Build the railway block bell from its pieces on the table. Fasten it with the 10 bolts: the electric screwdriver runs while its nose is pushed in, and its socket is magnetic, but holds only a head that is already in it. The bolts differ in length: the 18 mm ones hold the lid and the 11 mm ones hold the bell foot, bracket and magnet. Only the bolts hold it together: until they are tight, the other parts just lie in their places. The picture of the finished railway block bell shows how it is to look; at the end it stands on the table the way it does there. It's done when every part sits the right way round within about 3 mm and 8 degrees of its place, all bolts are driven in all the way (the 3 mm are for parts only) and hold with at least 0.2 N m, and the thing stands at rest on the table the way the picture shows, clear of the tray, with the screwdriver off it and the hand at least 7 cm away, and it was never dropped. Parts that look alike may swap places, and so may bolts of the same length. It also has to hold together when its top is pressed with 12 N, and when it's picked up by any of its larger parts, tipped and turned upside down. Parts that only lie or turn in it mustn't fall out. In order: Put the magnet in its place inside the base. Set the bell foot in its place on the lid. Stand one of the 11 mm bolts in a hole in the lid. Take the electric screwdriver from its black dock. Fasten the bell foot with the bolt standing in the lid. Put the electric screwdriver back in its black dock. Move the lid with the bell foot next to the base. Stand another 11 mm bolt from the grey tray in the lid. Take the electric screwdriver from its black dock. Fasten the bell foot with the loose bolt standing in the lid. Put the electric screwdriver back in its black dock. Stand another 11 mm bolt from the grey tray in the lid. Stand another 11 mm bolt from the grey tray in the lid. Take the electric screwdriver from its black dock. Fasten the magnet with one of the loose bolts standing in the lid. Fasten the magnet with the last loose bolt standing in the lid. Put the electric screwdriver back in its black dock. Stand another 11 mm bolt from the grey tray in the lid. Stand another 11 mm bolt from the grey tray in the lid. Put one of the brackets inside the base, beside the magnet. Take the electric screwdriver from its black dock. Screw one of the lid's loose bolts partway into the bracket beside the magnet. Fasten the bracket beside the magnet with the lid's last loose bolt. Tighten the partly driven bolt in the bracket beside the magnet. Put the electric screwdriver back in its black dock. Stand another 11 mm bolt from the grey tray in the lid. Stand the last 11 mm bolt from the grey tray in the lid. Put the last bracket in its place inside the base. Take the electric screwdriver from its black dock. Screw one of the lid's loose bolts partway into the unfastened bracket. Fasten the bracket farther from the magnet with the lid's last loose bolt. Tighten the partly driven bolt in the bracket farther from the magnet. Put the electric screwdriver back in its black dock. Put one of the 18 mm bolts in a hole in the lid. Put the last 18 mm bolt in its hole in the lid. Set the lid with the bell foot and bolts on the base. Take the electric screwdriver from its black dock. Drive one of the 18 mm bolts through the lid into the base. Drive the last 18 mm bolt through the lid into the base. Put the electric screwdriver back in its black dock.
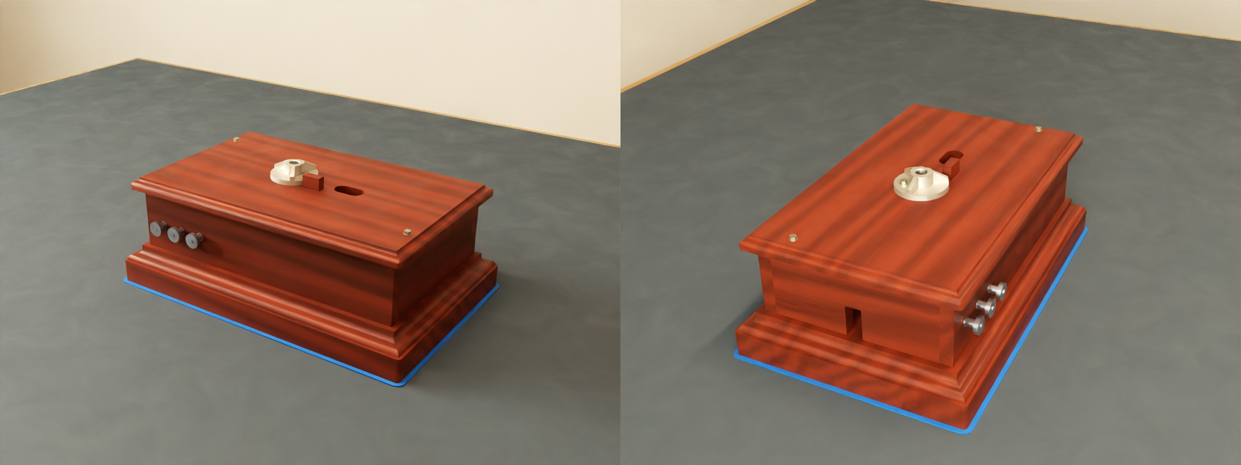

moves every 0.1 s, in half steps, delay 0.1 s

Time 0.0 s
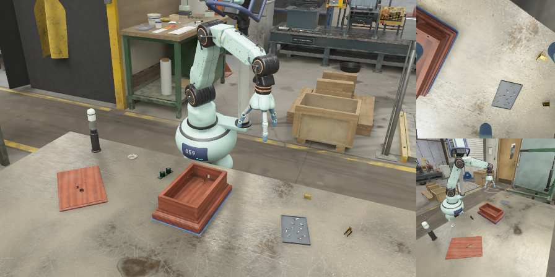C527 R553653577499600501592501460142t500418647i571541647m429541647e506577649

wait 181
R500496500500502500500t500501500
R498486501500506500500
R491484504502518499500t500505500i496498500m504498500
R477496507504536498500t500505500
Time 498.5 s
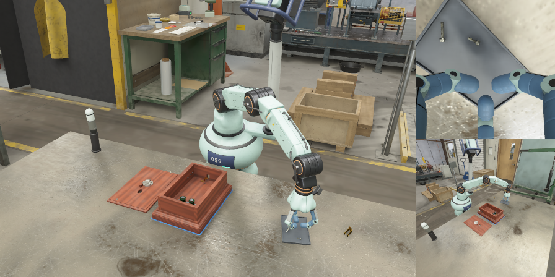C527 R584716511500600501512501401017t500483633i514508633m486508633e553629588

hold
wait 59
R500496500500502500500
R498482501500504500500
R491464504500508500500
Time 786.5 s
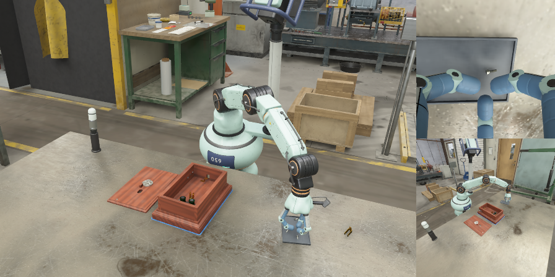C527 R581717506502600493441495419015t500485633i513507633m486508633e551627588

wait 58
R500498500
R500492500500506500500
R500488500500512500500t500501499i499499499m501499499
R502490499502518499500t500504497i494497496m506496496
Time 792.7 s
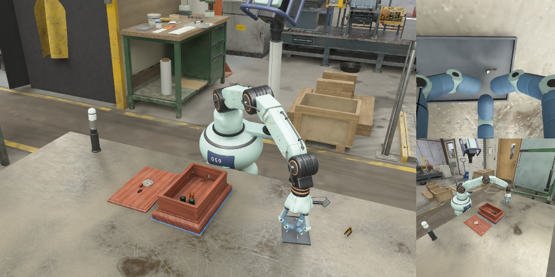C527 R581716506502600493439495421014t500485633i513507633m487508633e551626588

R502492499502526499500t500509494i488493491m512493491
R504494498502536499500t500512492i484491487m516491487
R504494498502540499500t500509495i488493491m512493491
R504496498500536500500t500506497i491495494m509496494
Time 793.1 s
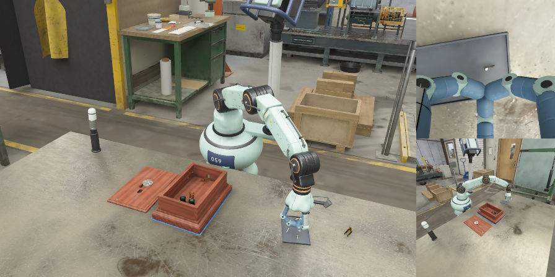C527 R582714506501600494422496437000t500492628i506503628m494503628e552628588

R504498498500528500500t500505498i493496496m508497495
R502506499500518500500t500497504i504503504m496503504
R499510498500508500500
R499506498
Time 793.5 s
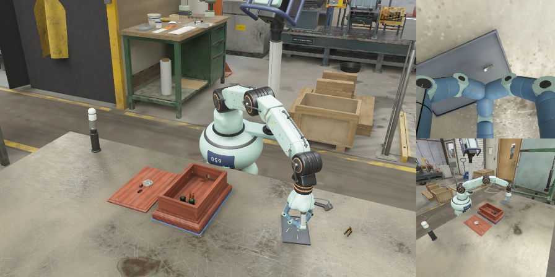C527 R582715505499600494412496452001t500491631i507504630m493504630e552629588

Ri502501502
R500500500
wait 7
R500502500
R502512499
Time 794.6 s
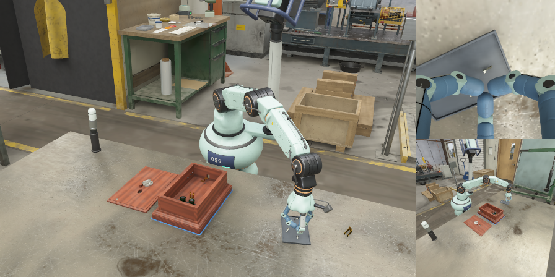C527 R582715505499600493412496453007t500489633i510506633m490505632e552629588

R504524498500498500500
R504530498
R504528498
R502522499
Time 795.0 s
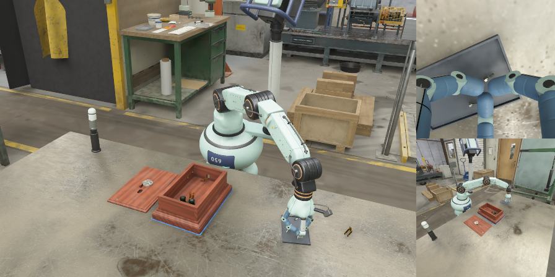C527 R583721505499600494412496452007t500489633i510506633m490505632e553633587

R500516500
R500510500
hold
hold
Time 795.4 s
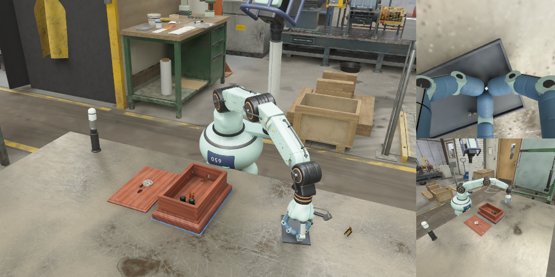C527 R583723505499600493412496452007t500489633i510506633m490505632e553634586

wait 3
R500504500
R500510500
R500514500
R500514500
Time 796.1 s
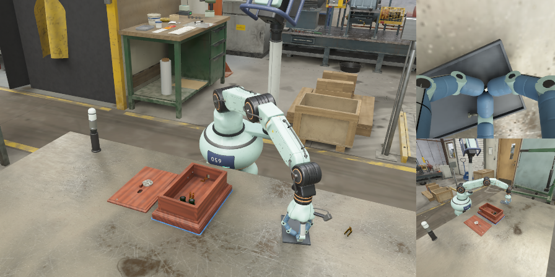C527 R583724505500600493412496452006t500489633i509505631m490505632e553635586

hold
Rt500499500i502501503
Ri503502504
Rt500504500i499500503
Ri499499503
Rt500505500i498499503
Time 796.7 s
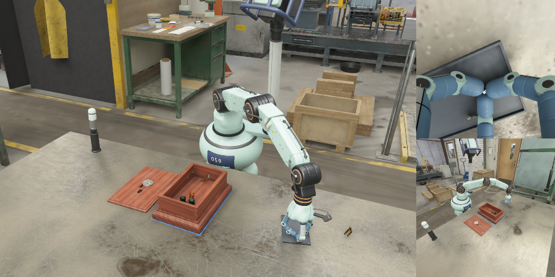C527 R583725505500600493412496452004t500490632i507504630m490505632e553635586

Rt500499500
Rt500498500i498499503
hold
Ri499499503
R499510503t500503499i501500501m503499498
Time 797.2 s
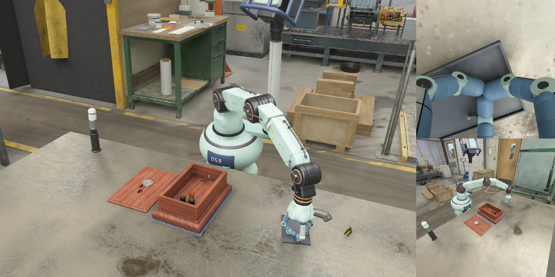C527 R583724505500600493412496452003t500489633i504503630m489506633e553635586

Rt500504498i499499500m505497497
hold
hold
Rm503498498
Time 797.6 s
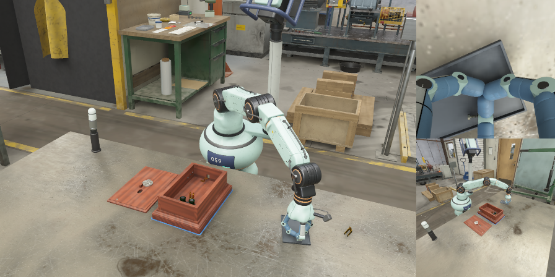C527 R583725505500600493412496452001t500490632i504503629m491505632e553635586

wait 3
R500502500
R499488498
R493470504503498501500t500504498i498498499m504498497
R479452517505496502500t500504498i497498498m505497497
R463442532505494502500t500505497i496497497m506497496
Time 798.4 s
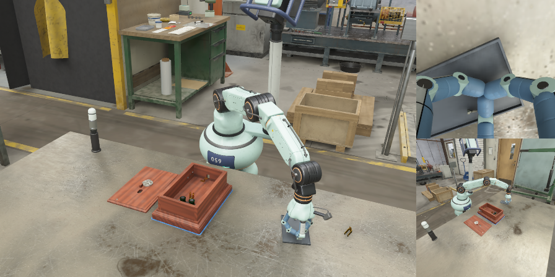C527 R582720506499600495413497451001t500491632i505503631m491505632e552630587

R450438543505494502500i495497497m506496496
R440436550508494503500t500505496i494496496m507496495
R438440554510494502500t500506496i494496495m508495494
R436444555510494502500i494496495
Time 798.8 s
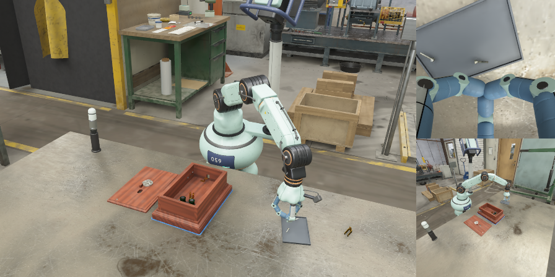C527 R570707515498600499415498447000t500491633i504503630m491505632e544611594

R435446557511492504500t500507495i493496495m509495493
R432450561511492504500t500508494m510495492
R432456561511494504500i492495494m511494491
R430460565511492504500t500509494
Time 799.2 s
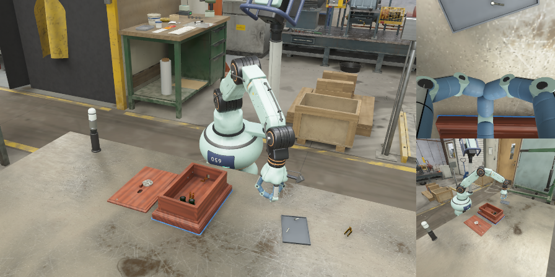C527 R556695528496600505418500442000t500492633i504503630m491505632e535596604

R426466566511492504500t500509493i491495493m512493490
R425474565510492502500i490494492m513493489
R421478566513492503500t500510492
R421486566513492503500i489494491m514492488
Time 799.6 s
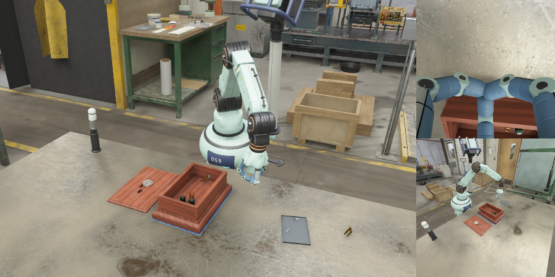C527 R539688543494599511422503437000t500492633i504503630m491505632e527586614

R421496566513492503500t500511491i488493490m515492487
R423500566513492503500
R425502565510492502500
R421504566510492502500
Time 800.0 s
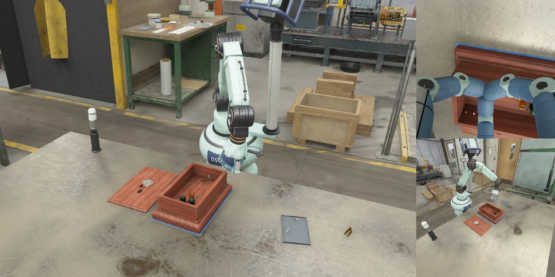C527 R522687558492598519426507433000t500492633i504503630m491505632e521580622

R421504565510492502500
R420506567512492501500
R424508567510494502500
R429510563510494502500
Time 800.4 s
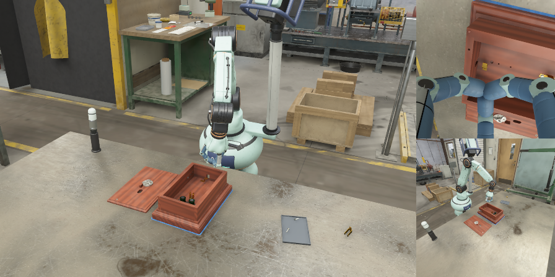C527 R503689575491596526431512429000t500492633i504503630m491505632e516577629

R429510558510494502500
R438510549508494503500i488494491
R451512540505496502500
R465514529505496502500m515492486
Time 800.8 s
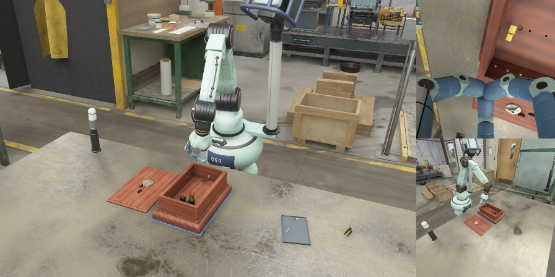C527 R491691586490595530433516427000t500492633i504503630m491505632e513575632

R478514518505496502500
R487512509
R495508503
Rm516492486
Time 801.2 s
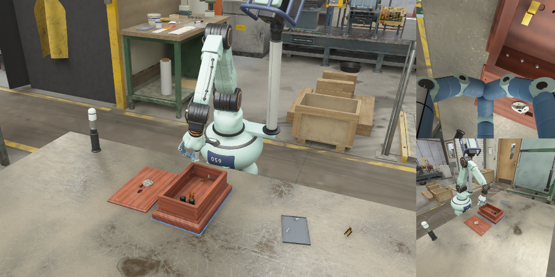C527 R486693589489594533434518427000t500492633i504503630m491505632e512576631

hold
hold
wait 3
Ri489493491m514492488
R504508500t500509493i491494493m511493490
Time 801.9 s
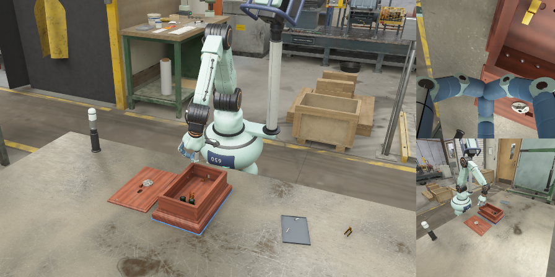C527 R486694589488594533434517426000t500492633i504503630m492505632e512576631

R508518498t500508494i492495494m510494492
R510522497t500507495i493496495m509494493
R510520497t500506495i494496496m508495493
R508516498
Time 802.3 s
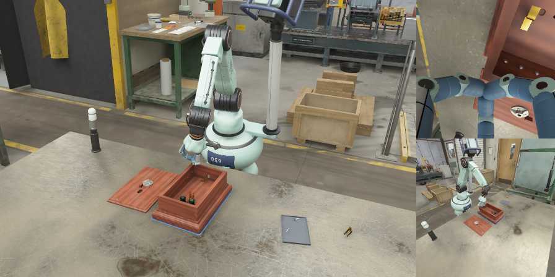C527 R488697589488594533434517427000t500492633i504503630m491505632e512578628

R504514500m507495494
R500510500i495497496m507496494
Rt500505496i496497497m506496495
Rt500502499i498499499m503498498
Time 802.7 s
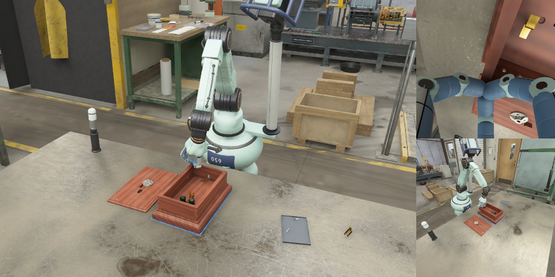C527 R489700589488594533435517426000t500492633i504503630m491505632e511578627

Rt500499500i501500500m499500500
Rt500497500i502501500m498501500
hold
Ri503502501
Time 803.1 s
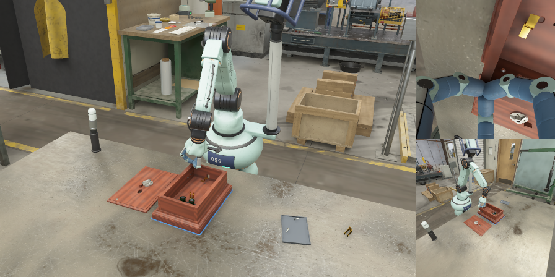C527 R489700589488594533434517426002t500490633i505503630m490506632e511578627

Ri503502501m501500500
Rm501500500
R502502499i503502502
R501502497
